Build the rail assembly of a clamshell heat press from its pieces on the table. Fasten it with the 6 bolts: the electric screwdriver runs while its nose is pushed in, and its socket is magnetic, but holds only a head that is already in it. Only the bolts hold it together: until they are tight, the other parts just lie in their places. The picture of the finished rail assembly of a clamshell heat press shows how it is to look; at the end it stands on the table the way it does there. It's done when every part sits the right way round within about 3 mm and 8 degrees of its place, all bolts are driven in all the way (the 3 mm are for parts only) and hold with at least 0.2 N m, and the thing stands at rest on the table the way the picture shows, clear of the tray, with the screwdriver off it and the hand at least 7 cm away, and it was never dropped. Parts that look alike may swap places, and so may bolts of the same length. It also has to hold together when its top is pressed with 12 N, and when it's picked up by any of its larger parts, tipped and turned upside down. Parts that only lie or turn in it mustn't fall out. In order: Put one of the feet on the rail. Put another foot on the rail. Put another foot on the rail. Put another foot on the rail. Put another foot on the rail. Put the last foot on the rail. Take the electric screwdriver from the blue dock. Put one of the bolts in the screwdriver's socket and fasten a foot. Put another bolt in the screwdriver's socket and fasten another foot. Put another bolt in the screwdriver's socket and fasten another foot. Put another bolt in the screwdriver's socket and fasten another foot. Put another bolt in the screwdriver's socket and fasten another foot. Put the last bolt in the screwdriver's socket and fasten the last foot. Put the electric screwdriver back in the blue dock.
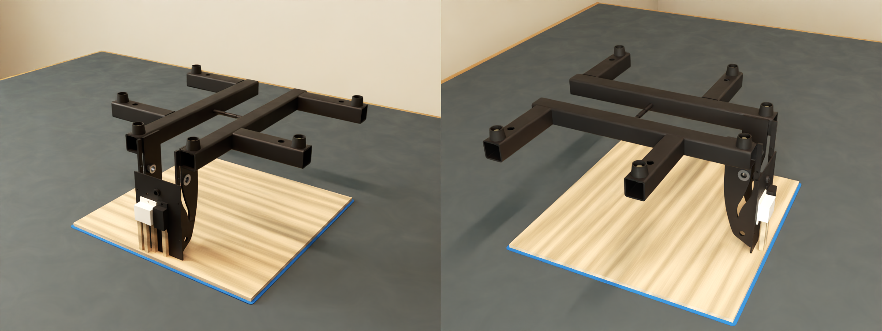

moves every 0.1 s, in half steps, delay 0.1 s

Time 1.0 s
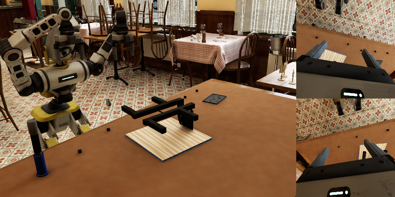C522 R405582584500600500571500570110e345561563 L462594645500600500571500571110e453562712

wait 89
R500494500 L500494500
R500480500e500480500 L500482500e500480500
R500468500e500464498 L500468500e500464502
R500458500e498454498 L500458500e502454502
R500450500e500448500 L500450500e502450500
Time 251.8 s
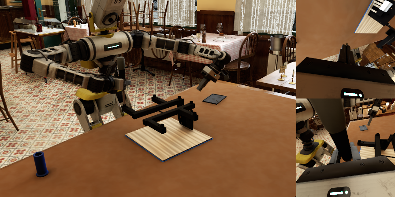C522 R470606572548525584587500450029e376569541 L562639625437577491438443446002e551592686

L482494479476528504500
L482492479476526504500
L482492479476526504500
L482490479474526504500
L482490481474526504500
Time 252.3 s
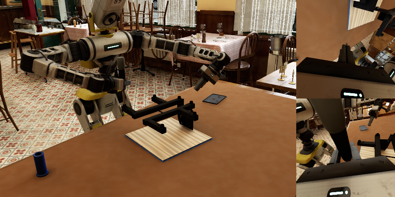C522 R470606572548525584587500450029e376569541 L557636619432572490430431479002e551594682

L482492481474526504500
L482492479474524504500
L482492479472524504500
L482492481472524504500
L482492481472524504500
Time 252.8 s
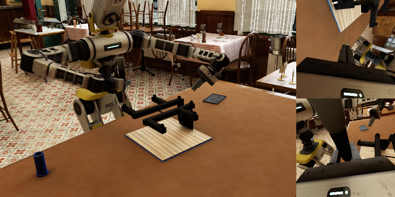C522 R470606572548525584587500450029e376569541 L552634614427567489432428514002e550595678

L482492481472524504500
L482492481472524504500
L482492481472522504500
L482492479472522502500
L482492479470522502500
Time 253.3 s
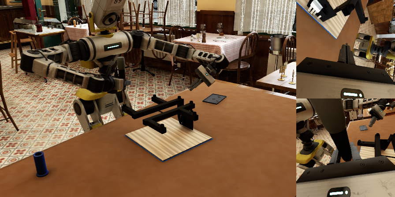C522 R470606572548525584587500450029e376569541 L547632609422561489442434548002e549597673

L482492479470522504500
L482492481470520504500
L482492481470520502500
L482492479470520502500
L482492479470520504500
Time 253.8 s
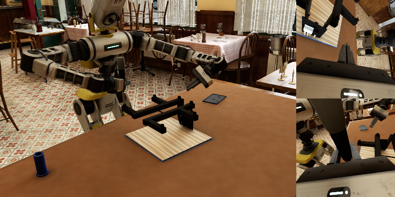C522 R470606572548525584587500450029e376569541 L542629603418556488456451575002e547599669

L482492479470520504500
L482492481468518503500
L482492481470516502500
L487494485474514502500
L491496489480512502500
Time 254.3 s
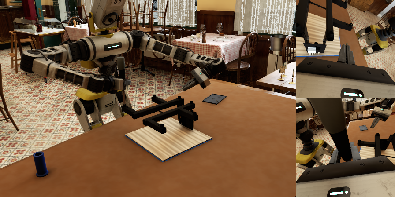C522 R470606572548525584587500450029e376569541 L538627598414550488471474592002e545600665

L496498494
hold
L500500500500500500500
hold
hold
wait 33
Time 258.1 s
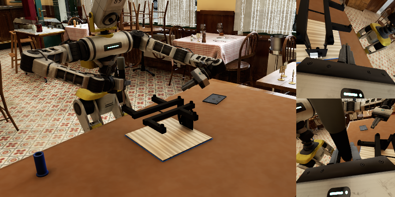C522 R470606572548525584587500450029e376569541 L537627597414549488474478594002e545600664

hold
hold
hold
hold
hold
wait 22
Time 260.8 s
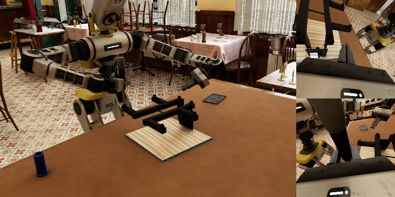C522 R470606572548525584587500450029e376569541 L537627597414549488474478594002e545600664

hold
R500498500
R500478500
R504456504500498500500
R531442514504492494500
R564444525509488487500
R587456531513486485500
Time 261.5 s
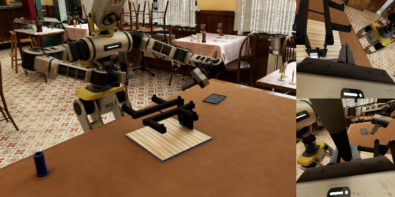C522 R477595575544521587589497455029e383567540 L537627597414549488474478594002e545600664

R595468535513486483500e609506487
R599480536513486481500
R599486536513486481500
R597492534513488483500e618530517
R593498535513488483500 Le504498504
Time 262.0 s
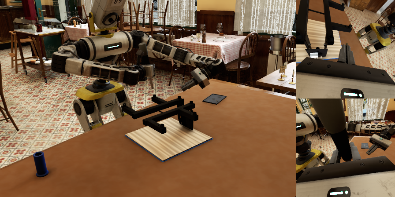C522 R503590584533503594594487467029e415573540 L537627597414549488474478594002e545601664

R585500533513490485500
R573504530511492487500 L498498500
R556514524507494489500 L486506497
R544516519505496492500 L478504496
R527516516506496494500 L476502496
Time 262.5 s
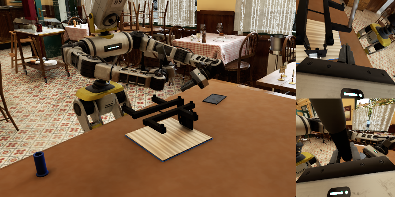C522 R522593592525490596594479474029e438582550 L535628597414549488474477594002e545601665

R515516511 L482502495
R506510506 L490502497
hold
hold
hold
hold
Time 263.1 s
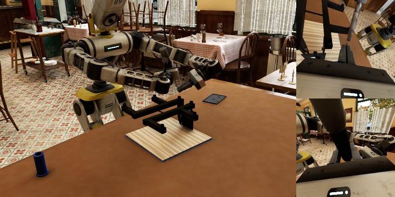C522 R524595593524489597594478474029e441585552 L532628596414549488474477594002e545602666

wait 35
L498496500
L494488498502498502500
L494484496
L498490498
L500494500
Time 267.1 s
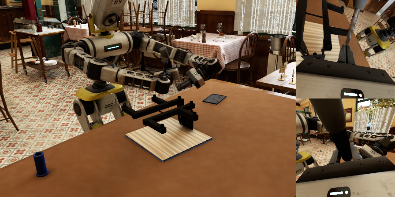C522 R524595593524489597594478474029e441585552 L531626596413548488473476593002e546602666

hold
R500500500 L500498500500500502500
L498498500
L496500500
L498500498500500500500
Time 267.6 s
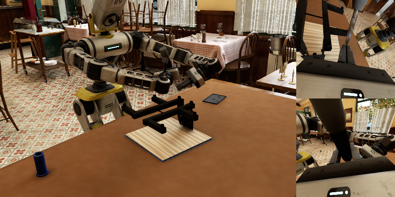C522 R524595593524489597594478474029e441585552 L531626596413548488474476593002e546602667

L500498496
L500496498
R502498500502508502500 L500496500498492498500
R506498500507522508500 L500496500493478492500
R508498499509530511500 L498496500489468491500
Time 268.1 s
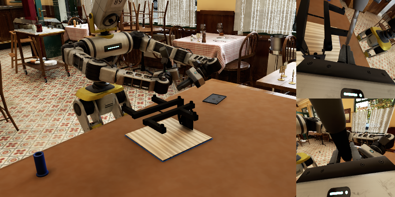C522 R524595593531487594592481466029e437585549 L531625595416550480466479591002e547603672

R508498497511532511500 L498496500487466491500
R508498495511534511500e448500474 L500498500489466491500
R508498495511534511500 L500498500489466489500
R508498495509534511500 L500498500489468489500
R508498493509534511500 L500498500489468489500
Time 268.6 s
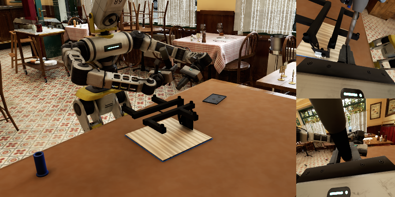C522 R527594592561483577578495437029e423587543 L531625595433554449436493577001e548605692

R506500494507526509500 L500500500491474493500
R502500498502512504500 L500500500496488496500
hold
hold
L500498502
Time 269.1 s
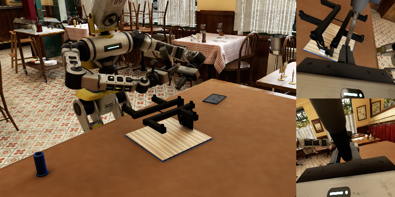C522 R527594591570482569570500429029e419589542 L531625595442555440428499569002e547604698

hold
hold
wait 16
R498500500496494498500 L500500500502508504500
R496500502492480495500 L500500500507520508500
R494500504489468491500 L500500500511530511500
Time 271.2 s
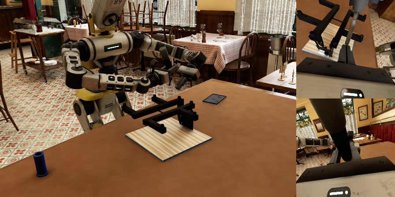C522 R527594592562483576577496436029e421588542 L531625595434554448435494576001e548605694

R492500507489466489500 L500500502511534511500
R492500505491474493500e537484513 L498498502507526509500
R496500502496488496500 L498498502504512504500
hold
R500500500498500500500
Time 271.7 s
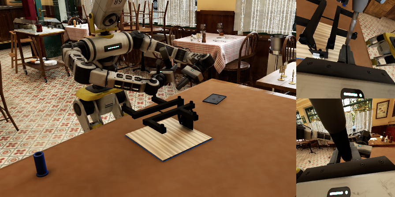C522 R525594593548483586586489450029e429585545 L531625595424553462448487584002e548604684

hold
L500500500
hold
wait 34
L500500500500500500514
L500500500500500500508
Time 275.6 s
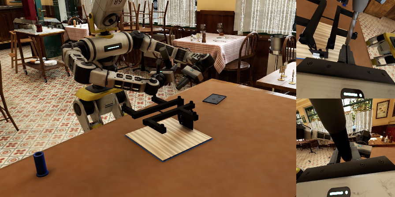C522 R526595592549484586586489450029e429585545 L531625595424553462448487584016e548604684

R500496500 L502500502
R500490498496500502500 L517504511500502498500
R502486496492500507500 L534508525500502494500
R513492493487500513500 L552514544503502486500
R526500494481500518500 L565520559504504478500
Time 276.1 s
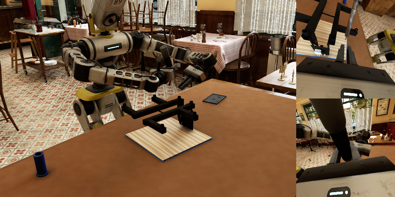C522 R527593591549492587586491450029e429581545 L538627601427557463448489585010e549603687

R530506496479500520500 L572526569506508471500
R530510496479500520500 L572528575506508469500
R528512494479502520500 L570528577506508469500
R526514496479502520500 L568530577508510471500
R520520496483502517500 L566532577508510471500
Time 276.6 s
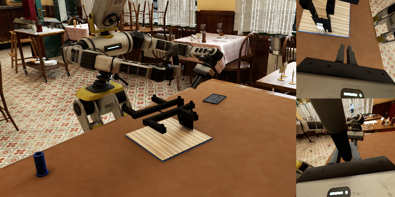C522 R535596590549518585587498451029e438571549 L558634621443577472453498588010e550598697

R512524497489502513500 L566534579508510471500
R506522498 L564534579508510471500
R502516500498500500500e506500504 L562534577508510471500
L562538577510510471500
L562542579510510471500
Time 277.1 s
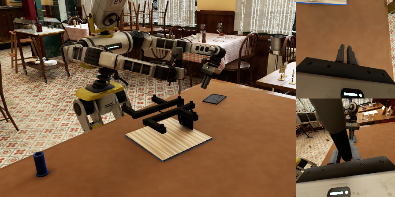C522 R537601590548525584587500450029e441570551 L576644643464592483462503593010e549594707

L560544577510510471500
L560542575510510471500
L558544572510510473500
L553546566510510475500
L545548557510510479500
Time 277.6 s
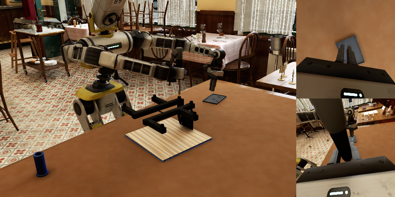C522 R536602590548525584587500450029e440570551 L593658665489599495474502596010e546593715

L536546545509508481500
L522544530507506483500
L512542519507504487500
L505534508
L502526500
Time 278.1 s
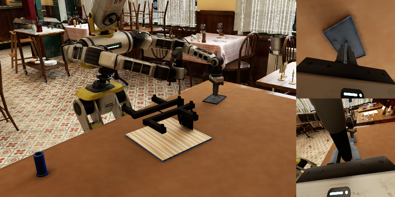C522 R536602590548525584587500450029e440570551 L597668671499600501478499598010e545595717

hold
L500504500
hold
hold
hold
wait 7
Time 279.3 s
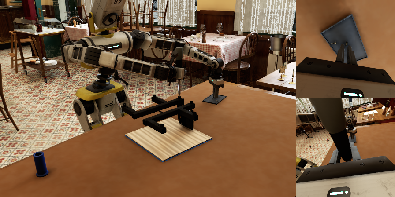C522 R536602590548525584587500450029e440570551 L598670671499600501478499597010e545596716

hold
hold
hold
hold
hold
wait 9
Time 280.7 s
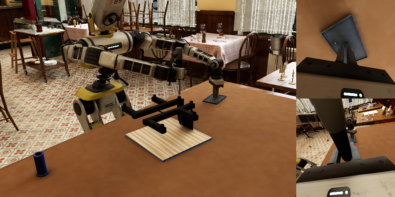C522 R536602590548525584587500450029e440570551 L598670671499600501478499597010e545596716

hold
hold
hold
hold
hold
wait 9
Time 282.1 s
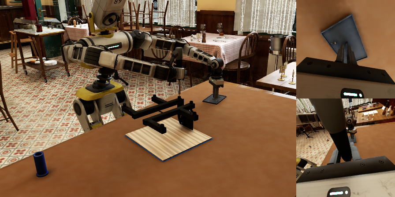C522 R536602590548525584587500450029e440570551 L598670671499600501478499597010e545596716

R500502500 L498504498500500498500
R500504498 L498510498
R498504498 L500512498
R498502500 L500510500
R500502500 L498506500
R500502500
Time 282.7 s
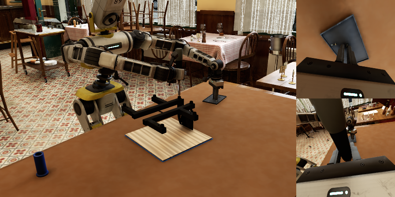C522 R536603589548525584587500450029e441570551 L597672671500600501478499597010e545596716

R500502500 L500500500
L500500500498502500490
hold
L500500502500500500500
hold
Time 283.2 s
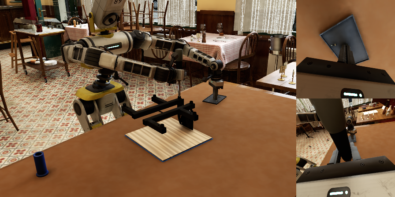C522 R536603589548525584587500450029e441571551 L597672670500600500479500598002e545596716

hold
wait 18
R498502500
R498504500
R500504500
R500502500
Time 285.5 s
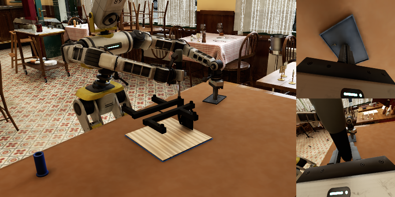C522 R536604589548525584587500450029e441571551 L597672671500600500478500598002e545596716

R500502502
R500502500498500500500
R500502500
R500502500
hold
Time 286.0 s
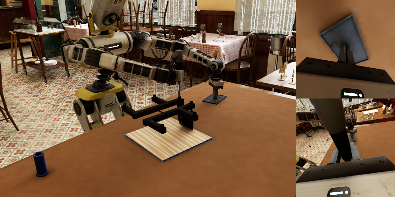C522 R536605590548526584587500450029e441571551 L597672671500600500478500598002e545596716

hold
hold
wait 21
R500504500500500500500 L500490498
R500506500 L498476498498498504500
R500508498 L489462491497496510500
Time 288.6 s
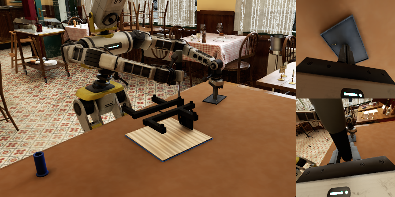C522 R536605590548526584587500450029e441572551 L597669670498600499477500597002e545596716

R500512498 L474456480493494519500
L464452471492492525500
L457454467492492527500
R500508500 L455456461492492529500
L453460460492492529500
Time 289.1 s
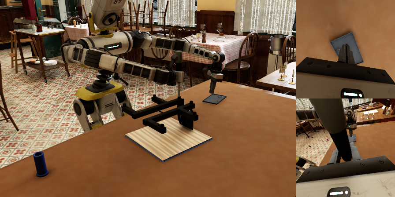C522 R536606589548525584587500450029e441572551 L587657663478597492471501596002e546594715

L453462460492492527500
R500508500 L453462460492492529500
L451462460494492529500
L451460460494492529500
R500508500 L453460458494494529500
